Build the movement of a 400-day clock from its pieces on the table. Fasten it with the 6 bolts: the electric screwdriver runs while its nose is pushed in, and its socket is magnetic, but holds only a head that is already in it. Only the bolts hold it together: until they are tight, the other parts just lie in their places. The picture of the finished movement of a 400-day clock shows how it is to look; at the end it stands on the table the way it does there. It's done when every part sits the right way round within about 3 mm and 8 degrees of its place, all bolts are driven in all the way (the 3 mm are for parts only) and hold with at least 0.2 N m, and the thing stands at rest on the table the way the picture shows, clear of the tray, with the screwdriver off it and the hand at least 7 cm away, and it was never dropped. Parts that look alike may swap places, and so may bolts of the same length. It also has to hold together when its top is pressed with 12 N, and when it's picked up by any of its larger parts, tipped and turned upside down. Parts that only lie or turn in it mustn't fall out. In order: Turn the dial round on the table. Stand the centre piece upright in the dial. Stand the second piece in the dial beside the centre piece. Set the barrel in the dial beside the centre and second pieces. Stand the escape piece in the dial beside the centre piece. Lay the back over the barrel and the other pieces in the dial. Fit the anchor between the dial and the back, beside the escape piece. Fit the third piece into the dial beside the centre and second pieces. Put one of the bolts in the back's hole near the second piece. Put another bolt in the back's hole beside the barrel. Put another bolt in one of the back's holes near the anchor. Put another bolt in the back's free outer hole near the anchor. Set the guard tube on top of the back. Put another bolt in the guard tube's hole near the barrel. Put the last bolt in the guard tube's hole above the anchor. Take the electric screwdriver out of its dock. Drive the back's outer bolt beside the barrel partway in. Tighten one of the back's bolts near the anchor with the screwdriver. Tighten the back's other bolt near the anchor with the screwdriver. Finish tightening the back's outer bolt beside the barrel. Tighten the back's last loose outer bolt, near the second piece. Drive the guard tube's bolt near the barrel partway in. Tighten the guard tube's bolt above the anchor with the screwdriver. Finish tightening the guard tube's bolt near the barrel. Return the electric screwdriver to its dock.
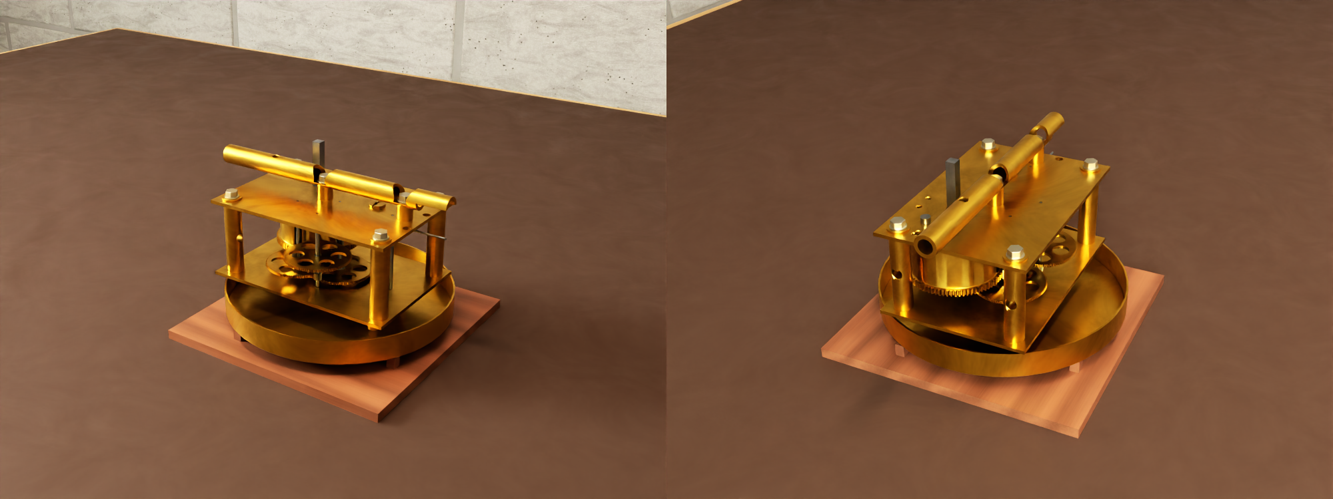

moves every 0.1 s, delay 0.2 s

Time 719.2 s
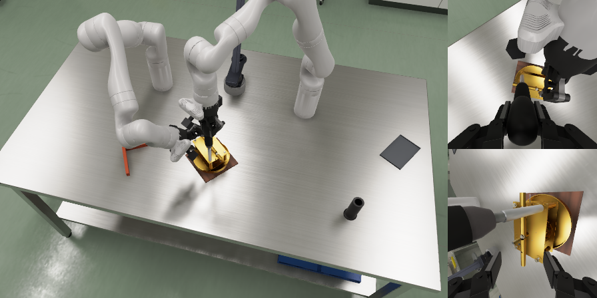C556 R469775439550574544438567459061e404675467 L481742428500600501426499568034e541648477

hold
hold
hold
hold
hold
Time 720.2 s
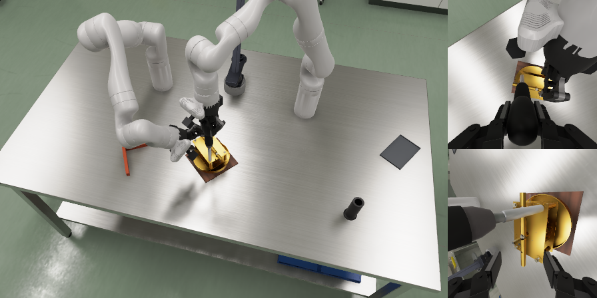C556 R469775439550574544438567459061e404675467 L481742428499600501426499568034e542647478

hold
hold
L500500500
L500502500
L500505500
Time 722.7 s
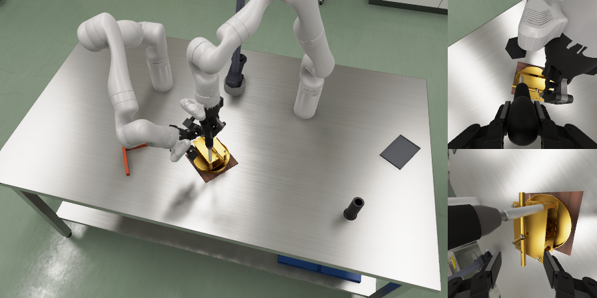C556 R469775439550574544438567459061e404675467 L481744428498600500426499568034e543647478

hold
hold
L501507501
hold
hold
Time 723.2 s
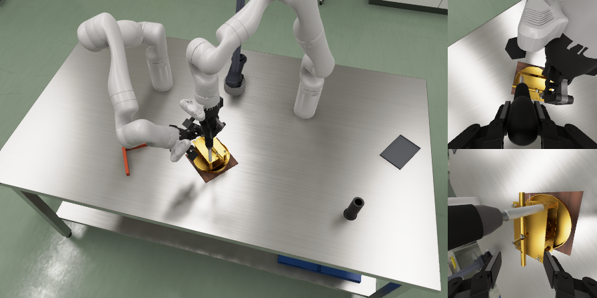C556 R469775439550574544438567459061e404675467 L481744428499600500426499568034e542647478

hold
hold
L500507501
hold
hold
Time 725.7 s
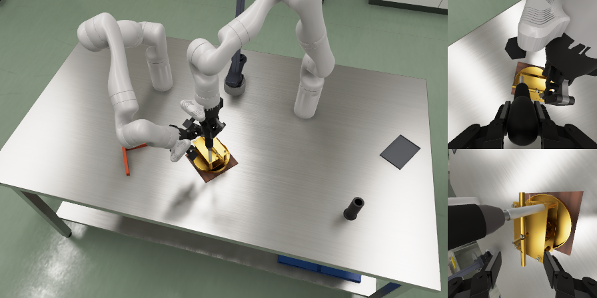C556 R469775439550574544438567459061e404675467 L481744428498600500426499568034e545647474

hold
hold
hold
hold
hold
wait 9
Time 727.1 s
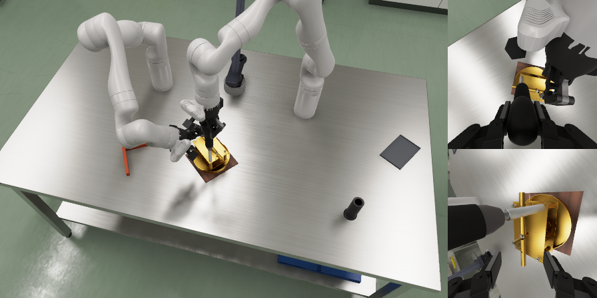C556 R469775439550574544438567459061e404675467 L481744428498600500427499568034e545647474

hold
hold
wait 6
L501506501
L501504501
L501503501
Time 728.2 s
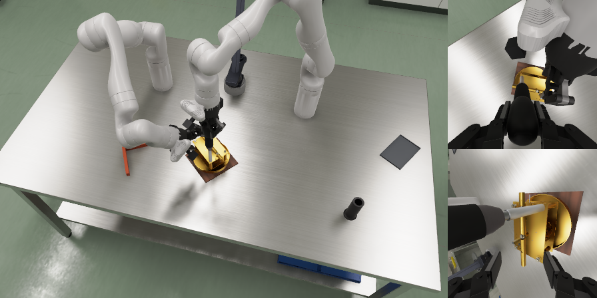C556 R469775439550574544438567459061e404675467 L481744428498600500427499568034e545647474

L500501501
L500499501
L500497501
L501492501
L502485502
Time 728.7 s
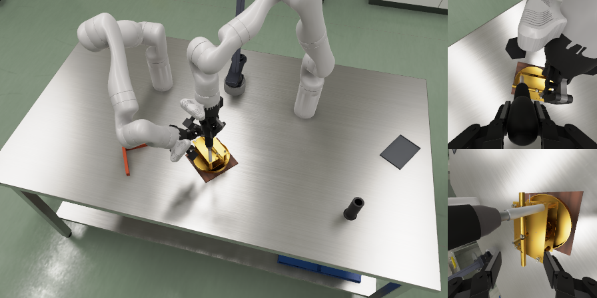C556 R469775439550574544438567459061e404675467 L481743428498600500426499568034e546647474

L506481504
L511486507
L520492513
L527493519500501500500
L527496519500502499500
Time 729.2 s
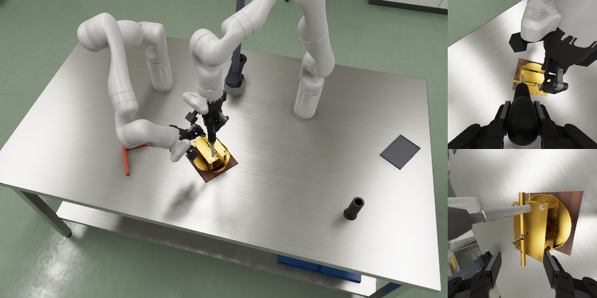C556 R469775439550574544438567459061e404675467 L485738430499600501426499568034e548645476

L523499516501502499500
L515502510
L507503504
L501504501
hold
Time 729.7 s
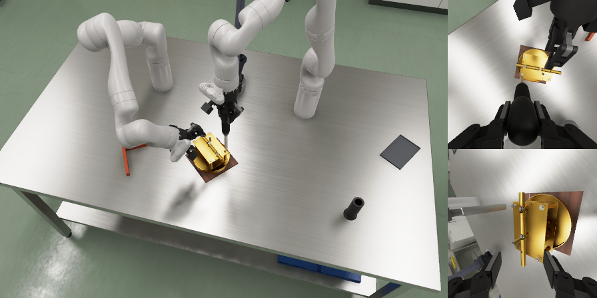C556 R469775439550574544438567459061e404675467 L496738438499600501428499569034e559640484

hold
L500499500
hold
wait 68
L500500504497500500500
L500502509494500501500
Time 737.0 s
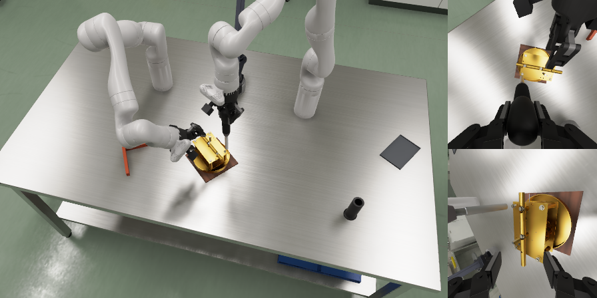C556 R469775439550574544438567459061e404675467 L496739438500600501428499569034e559640484

L499503515491500502500
L500503517489500501500
L500503516489501501500
L500503513491501501500
L500502507
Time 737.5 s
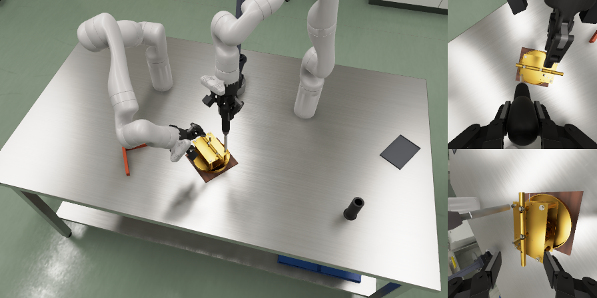C556 R469775439550574544438567459061e404675467 L496740444498599488428507569034e563638490

L499501504
L500500500
hold
hold
hold
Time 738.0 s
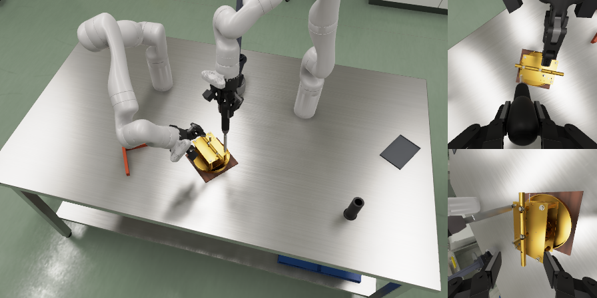C556 R469775439550574544438567459061e404675467 L496742447497598482428510569034e565637494

L500499500499500500500
hold
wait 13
L499499499
L499499499501500500500
L500499499
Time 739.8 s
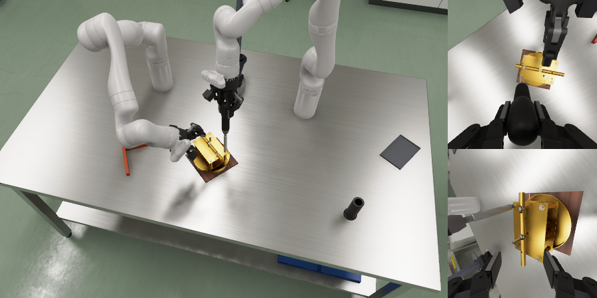C556 R469775439550574544438567459061e404675467 L496742447497598481428511569034e566637494

hold
hold
hold
hold
L500500500499500500500
L500501501
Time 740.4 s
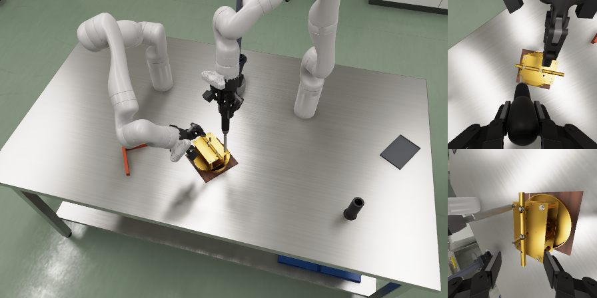C556 R469775439550574544438567459061e404675467 L496742447497598482428510569034e565637494

L500501501
L499501500
L499501500500492502500
L500501500500481504500e497500505
L500500501501473505500e495500510
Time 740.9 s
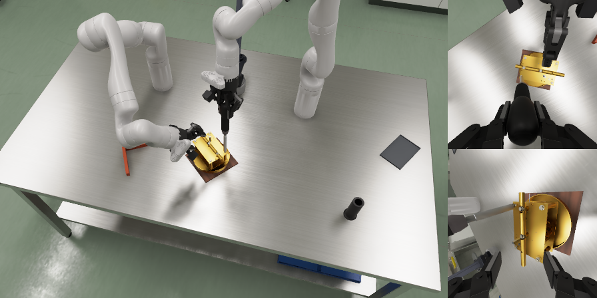C556 R469775439550574544438567459061e404675467 L495742447497598481428511568034e565637494

L500500501501470506500
L499501501501470506500e493500511
L499501501500471506500
L500501500500488503500
L500501500500511498500
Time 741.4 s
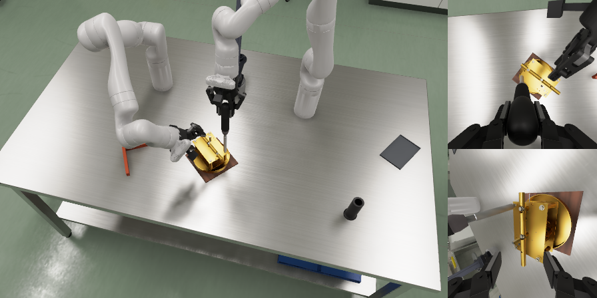C556 R469775439550574544438567459061e404675467 L495742447497598480403502525034e563637498

L501500500501526495500e503500492
L500500500501530494500e504500488
L501501500500530494500e506500487
L501501500500530494500e506500487
L501501500500530494500
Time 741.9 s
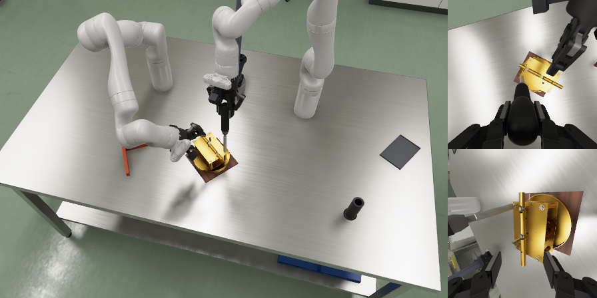C556 R469775439550574544438567459061e404675467 L495742447497598481414507550034e564637497

L501501499501530494500e505501486
L501501499501530494500e505502482
L500501499501530494500e505502481
L501501499501529494500
L500501500501525494500e501502488
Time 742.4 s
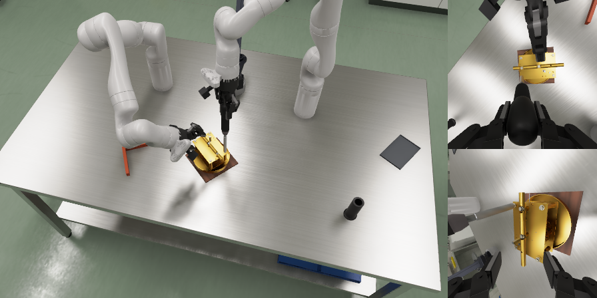C556 R469775439550574544438567459061e404675467 L495742447497598481454516588034e567637490

L500501500501515497500
L500501500501495501500e497500502
L500501501501477504500e494499511
L500502501501469506500e492499514
L500502501501469506500e493499514
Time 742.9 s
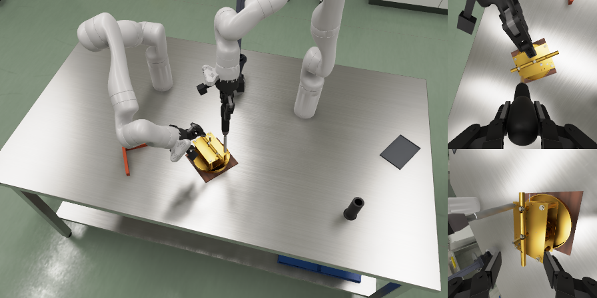C556 R469775439550574544438567459061e404675467 L495742446498598482473517595034e568638487

L500501501501469506500e493499513
L499501501501474505500
L500502501501486503500
L500502500501495501500
hold
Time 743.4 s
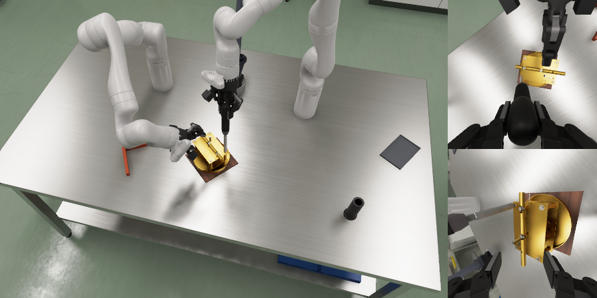C556 R469775439550574544438567459061e404675467 L496743447497598481430512570034e566637494

hold
L500502500
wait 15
L500501501
L500500501501496501500e498500504
L500500501501485503500e496500509
L499500501501475505500e494500511
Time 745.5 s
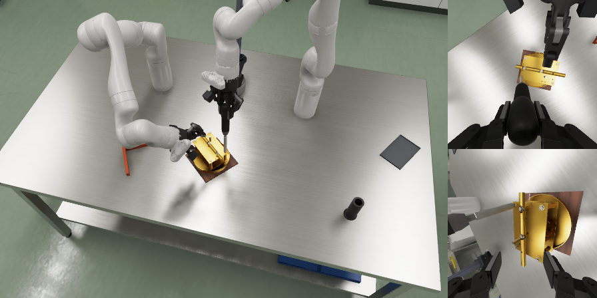C556 R469775439550574544438567459061e404675467 L496743447497598481428511569034e565637494

L499500501501470506500e493500511
L499501501501470506500e493501511
L499501501501470506500e492501511
L499501501501479504500
L500501500501501500500
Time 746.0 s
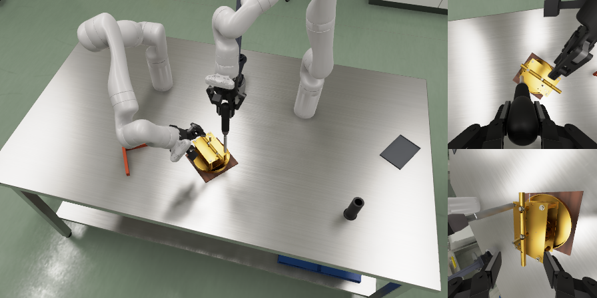C556 R469775439550574544438567459061e404675467 L496742447497598480404503529034e563637499

L500501500501521496500e504500492
L501501500501530494500e507500487
L501501500501531494500
L501501499501531494500e506500488
L501501500501530494500e506500486
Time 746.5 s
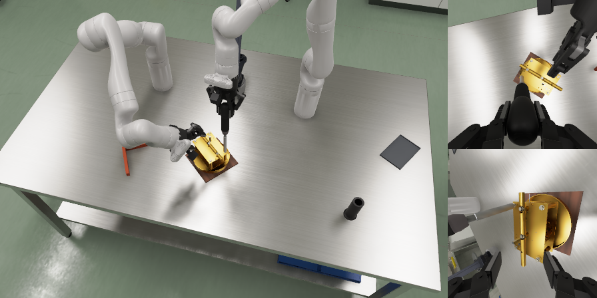C556 R469775439550574544438567459061e404675467 L495742447497598480411507546034e563637498

L501501500500530494500e505501485
L501501500501531494500e505501486
L500501499501531494500e505501485
L500501499501530494500e504502483
L500501500500527495500
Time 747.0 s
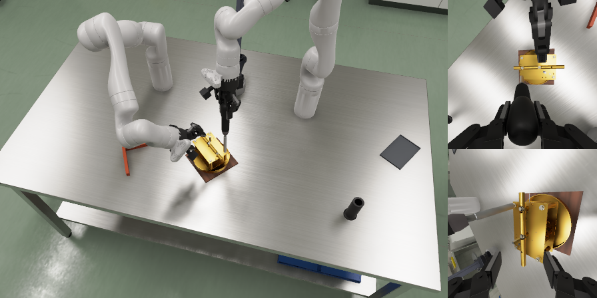C556 R469775439550574544438567459061e404675467 L496743447497598481450515585034e567637492

L500501500501522496500
L500501500501505499500
L499501500501485503500e495500505
L500502501502472505500e493499512
L499501501501469506500
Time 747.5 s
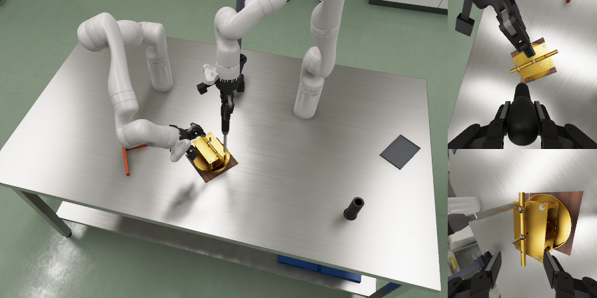C556 R469775439550574544438567459061e404675467 L496743447497598481478518596034e568637488

L500501501501469506500e494499512
L500502501501471506500e493500513
L500502501501480504500
L499502501501491502500
hold
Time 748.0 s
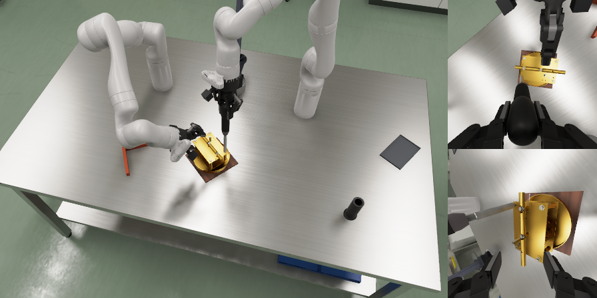C556 R469775439550574544438567459061e404675467 L496743447497598480431512572034e565637495

L500502500
hold
hold
hold
hold
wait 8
